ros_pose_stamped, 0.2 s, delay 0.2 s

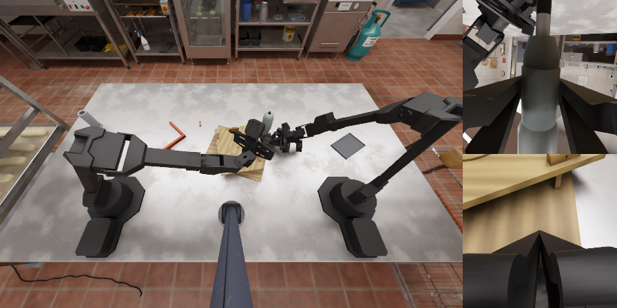R 343 -179 779, 17 73 -67, 97 -23 -1, 0. L 269 -127 948, 79 -57 -24, 58 82 -5, 29. Head 0 60. Camera -93 0 1412, 50 0 -87, 0 -100 0
right_pose: {position: {x: 0.3432, y: -0.1790, z: 0.7790}, orientation: {x: -0.716, y: -0.567, z: -0.318, w: 0.256}}
right_gripper: {position: 0.0000}
left_pose: {position: {x: 0.2686, y: -0.1273, z: 0.9477}, orientation: {x: 0.224, y: 0.755, z: -0.205, w: 0.581}}
left_gripper: {position: 0.0294}
head: {pan: 0.001, tilt: 1.046}

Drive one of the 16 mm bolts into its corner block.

left_pose: {position: {x: 0.2686, y: -0.1273, z: 0.9454}, orientation: {x: 0.224, y: 0.755, z: -0.204, w: 0.581}}
left_gripper: {position: 0.0194}
